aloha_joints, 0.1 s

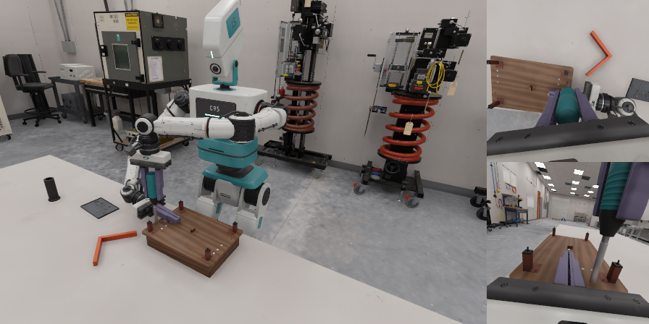R joints 38 33 -68 74 -30 49 -111, 453 31 78, 2 99 -11, 100 -2 0, 2. L joints 94 4 -92 72 -87 89 83, 497 -25 190, 2 0 -100, 26 -97 0, 37. Torso joints 363. Base. Camera 1070 628 687, -81 -42 -40, -48 88 4
[1.643, 0.075, -1.611, 1.257, -1.516, 1.556, 1.440, 0.29, 0.672, 0.569, -1.195, 1.296, -0.528, 0.851, -1.929, 0.02, 0.363, 0.000, 0.000, 0.000]

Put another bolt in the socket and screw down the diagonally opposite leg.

[1.648, 0.078, -1.602, 1.251, -1.499, 1.568, 1.430, 0.00, 0.677, 0.568, -1.214, 1.291, -0.548, 0.836, -1.915, 0.02, 0.362, 0.000, 0.000, 0.000]
